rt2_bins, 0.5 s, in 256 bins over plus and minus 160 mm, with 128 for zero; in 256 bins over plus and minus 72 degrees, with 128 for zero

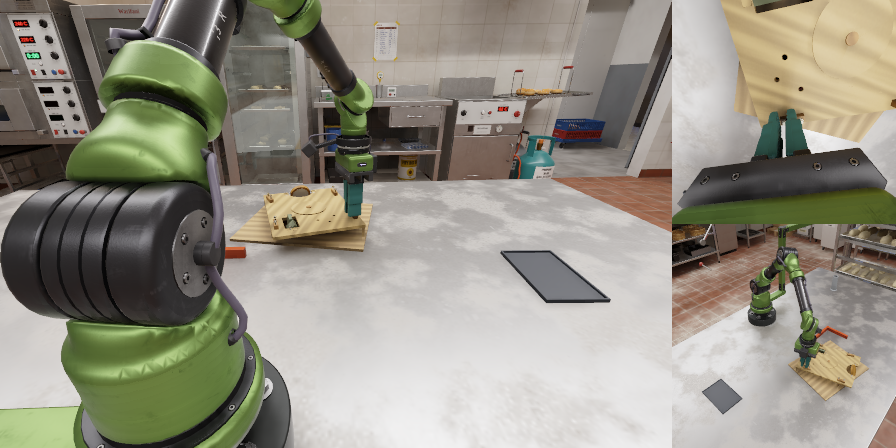R 445 -175 58, 0 0 -100, 97 26 0, 11. Camera -174 -122 314, 90 -2 -43, -3 -100 -1

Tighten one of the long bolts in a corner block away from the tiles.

0 125 126 127 128 128 201 225
